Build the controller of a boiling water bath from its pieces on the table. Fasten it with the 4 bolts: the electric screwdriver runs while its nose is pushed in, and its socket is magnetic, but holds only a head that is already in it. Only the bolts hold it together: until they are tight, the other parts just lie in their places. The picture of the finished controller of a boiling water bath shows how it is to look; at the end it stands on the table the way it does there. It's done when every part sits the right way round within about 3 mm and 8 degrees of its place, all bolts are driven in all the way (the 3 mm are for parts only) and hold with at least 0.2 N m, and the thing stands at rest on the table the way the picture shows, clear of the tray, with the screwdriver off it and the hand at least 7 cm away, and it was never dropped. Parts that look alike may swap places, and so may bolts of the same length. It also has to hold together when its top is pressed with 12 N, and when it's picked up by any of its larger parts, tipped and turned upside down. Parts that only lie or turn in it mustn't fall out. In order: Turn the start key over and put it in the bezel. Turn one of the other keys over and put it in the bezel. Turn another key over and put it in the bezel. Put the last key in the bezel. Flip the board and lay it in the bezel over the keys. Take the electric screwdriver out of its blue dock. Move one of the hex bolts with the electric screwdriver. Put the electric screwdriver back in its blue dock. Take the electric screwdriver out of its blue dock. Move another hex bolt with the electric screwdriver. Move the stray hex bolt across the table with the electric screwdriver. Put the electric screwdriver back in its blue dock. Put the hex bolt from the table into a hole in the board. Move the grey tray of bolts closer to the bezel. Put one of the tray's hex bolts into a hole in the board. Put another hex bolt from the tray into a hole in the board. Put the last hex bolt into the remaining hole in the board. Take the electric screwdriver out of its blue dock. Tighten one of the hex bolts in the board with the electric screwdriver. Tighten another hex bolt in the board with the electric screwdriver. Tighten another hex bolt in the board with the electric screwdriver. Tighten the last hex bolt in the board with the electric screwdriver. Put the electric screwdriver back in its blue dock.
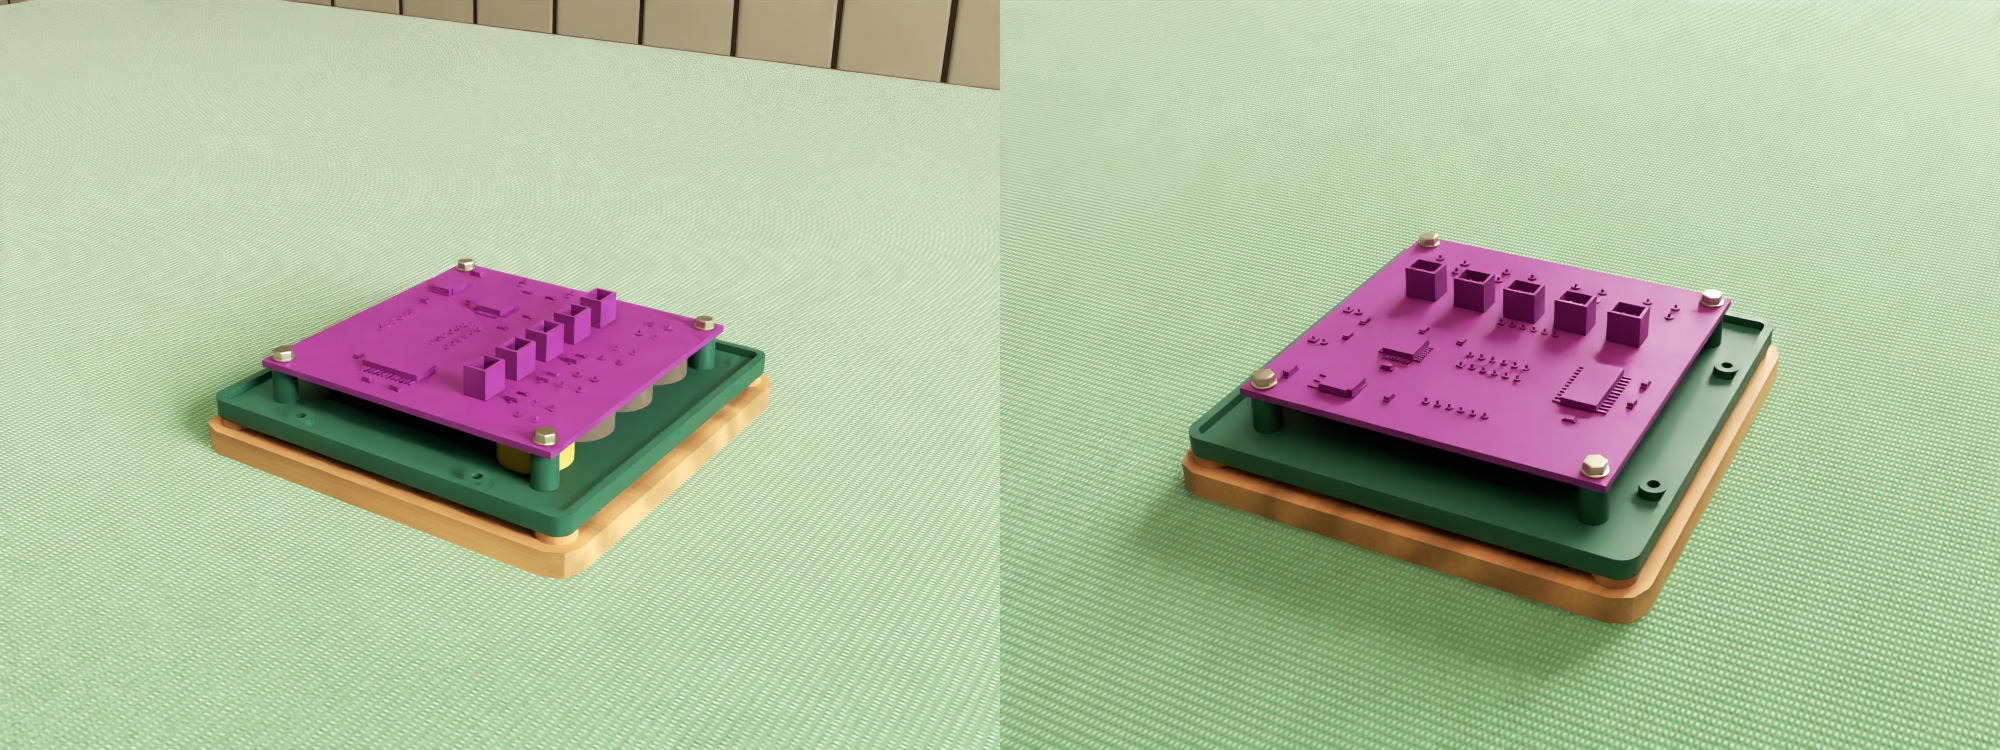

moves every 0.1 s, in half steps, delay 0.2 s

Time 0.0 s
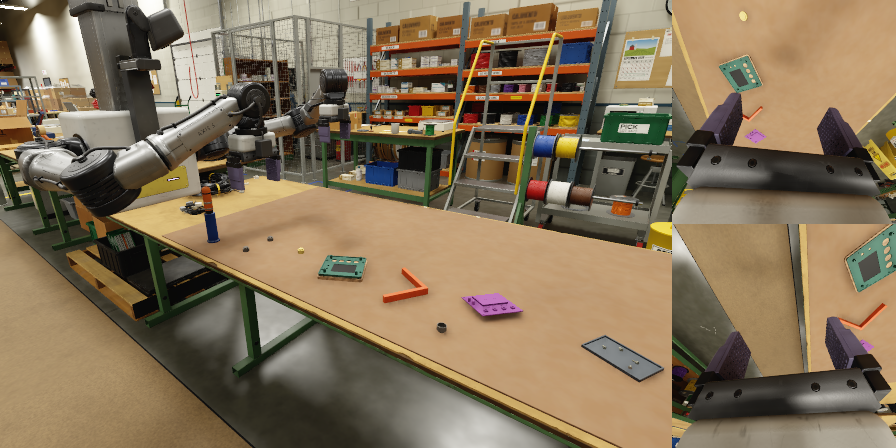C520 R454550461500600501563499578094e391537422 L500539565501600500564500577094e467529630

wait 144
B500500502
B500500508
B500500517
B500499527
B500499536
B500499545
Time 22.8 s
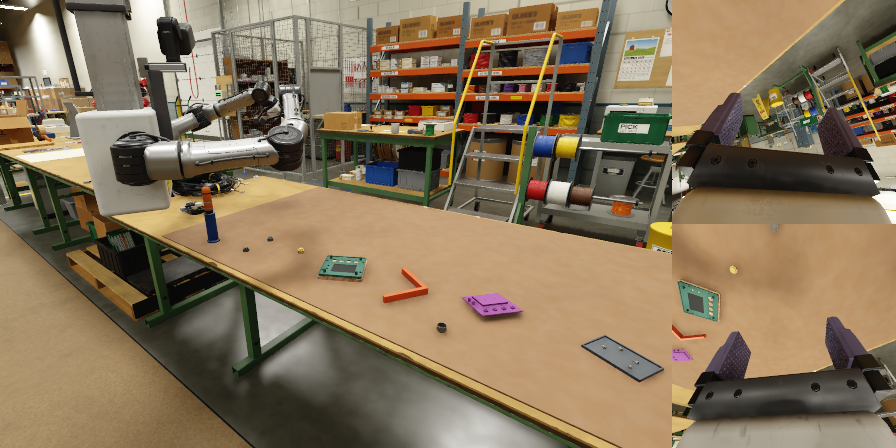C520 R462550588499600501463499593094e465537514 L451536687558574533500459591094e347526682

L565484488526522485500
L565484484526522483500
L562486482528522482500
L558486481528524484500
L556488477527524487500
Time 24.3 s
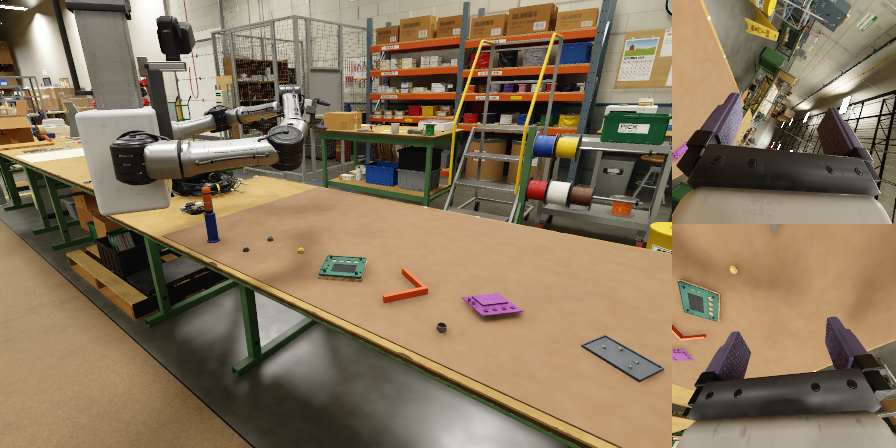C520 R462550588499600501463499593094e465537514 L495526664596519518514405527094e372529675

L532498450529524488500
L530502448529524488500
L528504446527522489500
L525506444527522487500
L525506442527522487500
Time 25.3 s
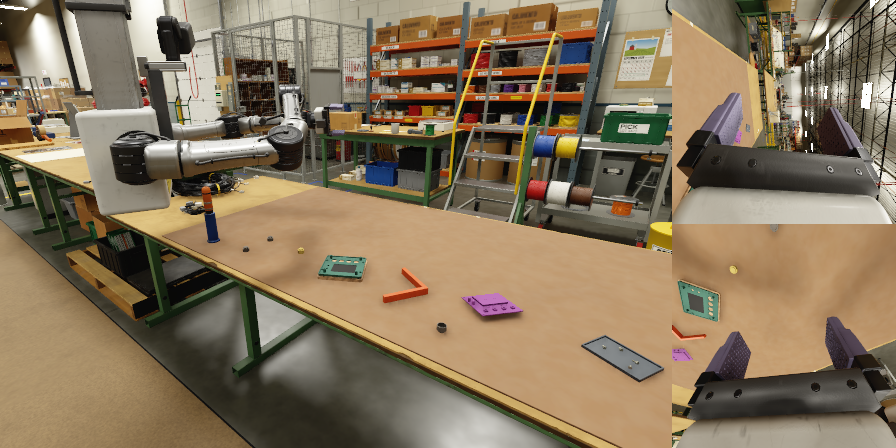C520 R462550588499600501463499593094e465537514 L510530633597496477489405470094e387537668

L510516436527524487500
L508520436525524487500
L504524435525524487500
L500524436527524487500
L498528438527524487500
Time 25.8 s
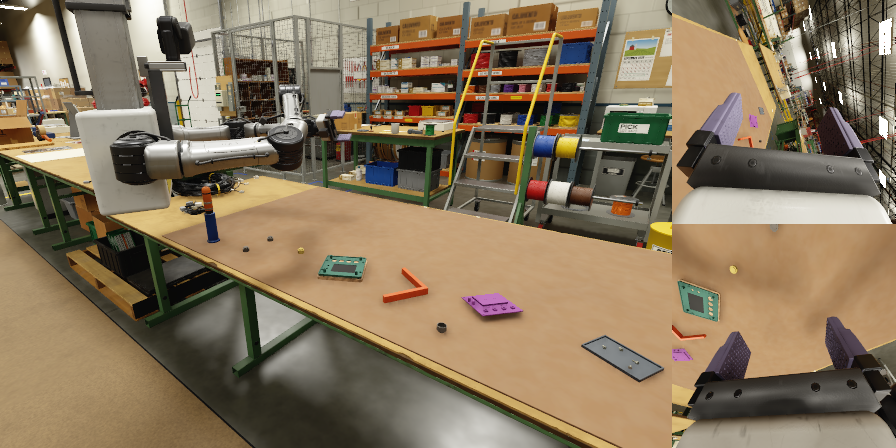C520 R462550588499600501463499593094e465537514 L512534617590493456471416454094e393542663

L496528438525524487500
L495532440525524487500
L492534438525526487500
L490534439525526487500
L488536439525524487500
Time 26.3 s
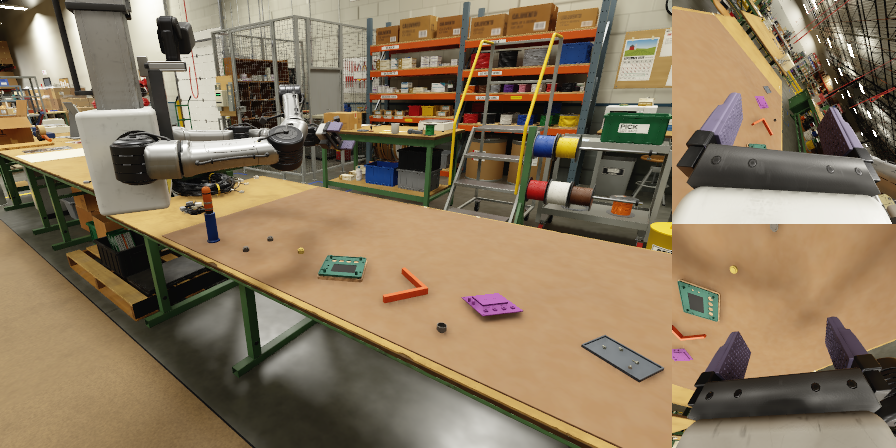C520 R462550588499600501463499593094e465537514 L511544598575497433447436444094e399547657

L484538439523526487500
L483538442523526487500
L481540442523526487500
L479542444522528485500
L479544444522528485500
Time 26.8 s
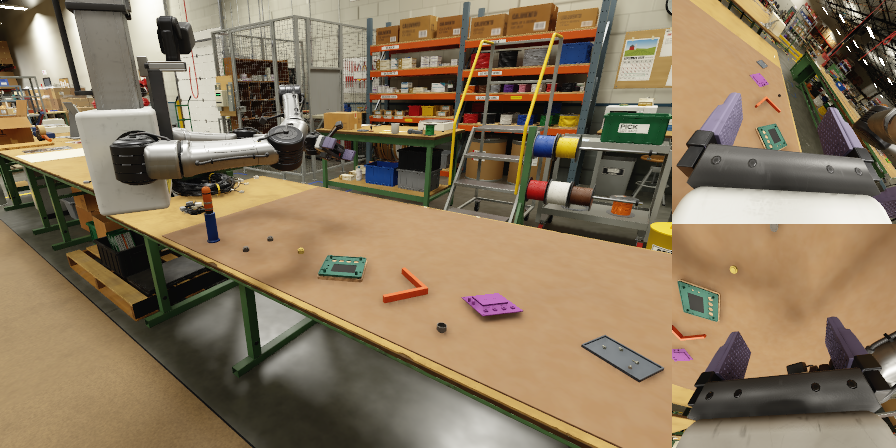C520 R462550588499600501463499593094e465537514 L507553583558504419429454447094e404550651

L477546446523528487500
L473546449521528487500
L472548453521528487500
L470550455521528487500
L470548455521530487500
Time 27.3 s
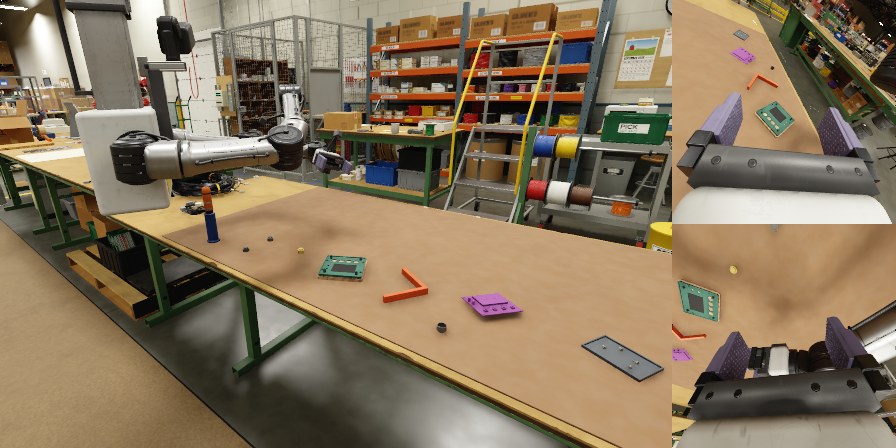C520 R462550588499600501463499593094e465537514 L500566569536516408412474461094e409554645

L469548458519530488500
L467550462519530490500
L465550464519532490500
L464550466519532488500
L464550468517532488500
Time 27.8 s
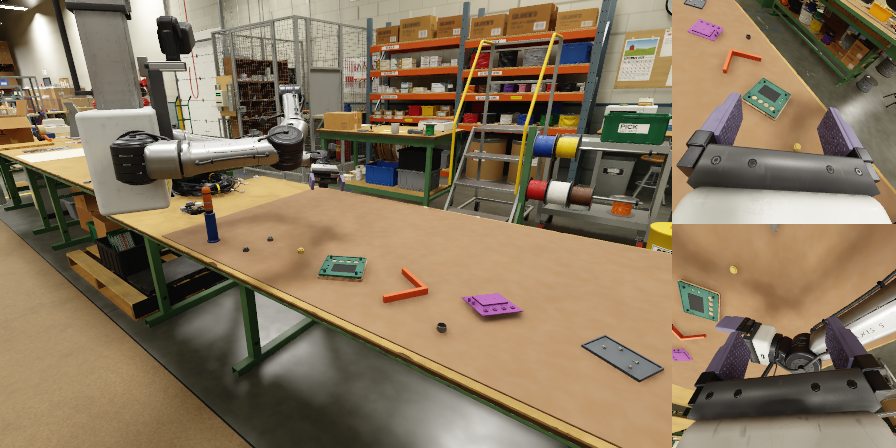C520 R462550588499600501463499593094e465537514 L490581557509531406401491488094e413556638

L464550470517532490500
L465550474517532492500e517498472
L463548478517532492500
L463548480515534492500
L464546482515534492495
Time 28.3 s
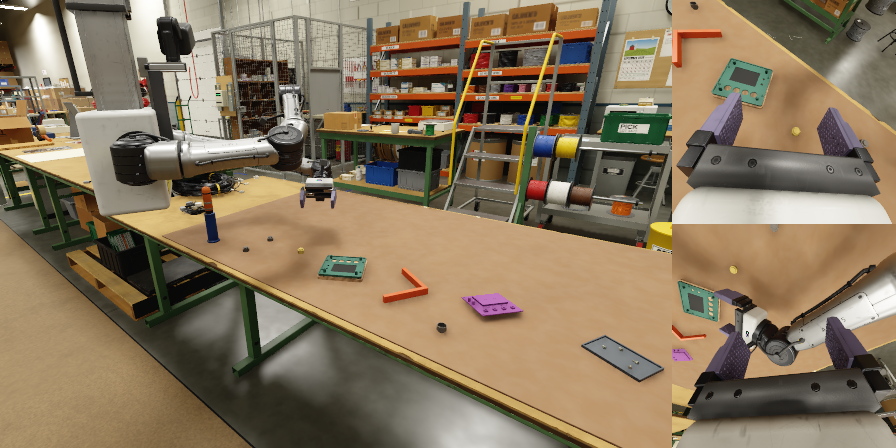C520 R462550588499600501463499593094e465538514 L481593550487545412401500514094e417557630

L464546482515534492500
L462546487515534492482
L462544489513534494500
L462540489514536496472
L469536492514536496500
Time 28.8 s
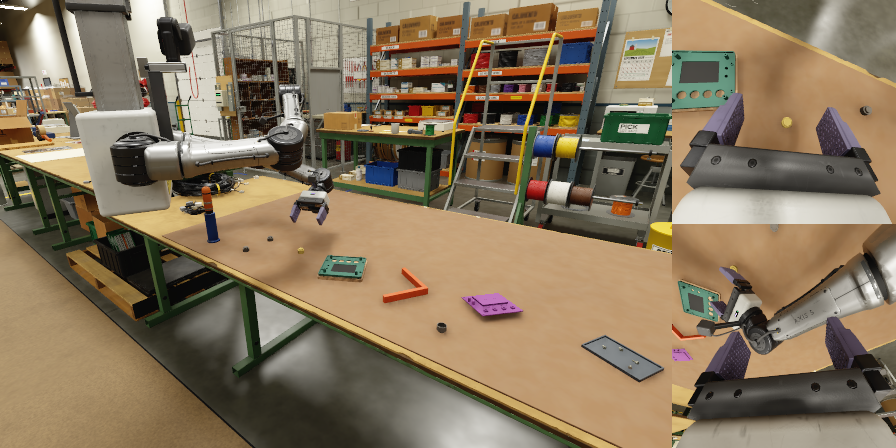C520 R462550588499600501463499593094e465537514 L471606546464557426411502545082e420559622

L475530495511528495487
L481526496508518497500
L486520498
L494508499502502500500
hold
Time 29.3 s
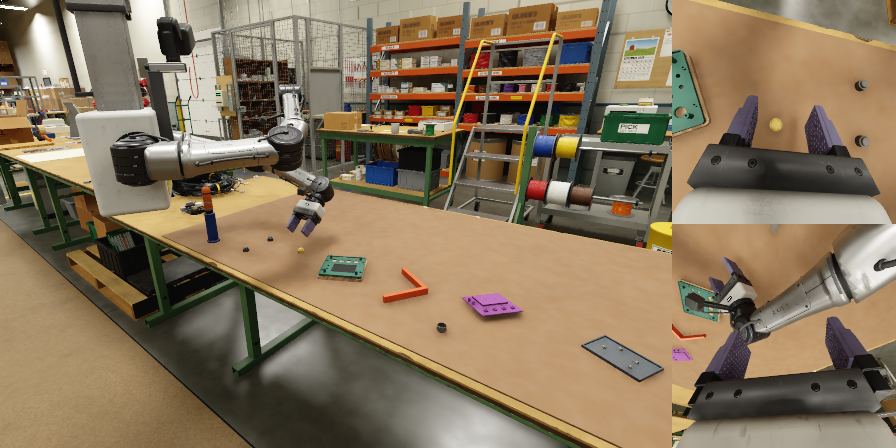C520 R462550588499600501463499593094e465537514 L464614545451564441423500564060e422560615

hold
hold
hold
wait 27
L500510498500500500493
L502528498
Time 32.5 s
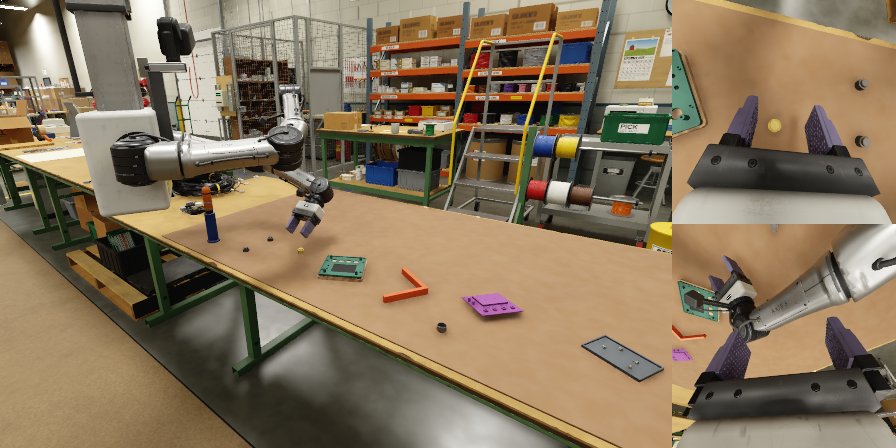C520 R462550588499600501463499593094e465537514 L465614545451565441423500564060e422560615

L504546498
L506558499e500530468
L506556499
L504540500500500500493
L500522500
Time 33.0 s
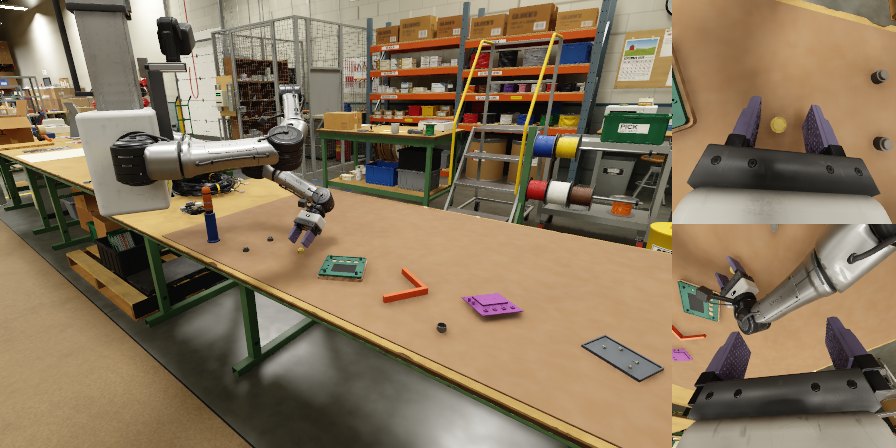C520 R462550588499600501463499593094e465537514 L466627544451564441423500564048e422567609

L500508500500500500493
hold
L500500500
L500500500500500498493
hold
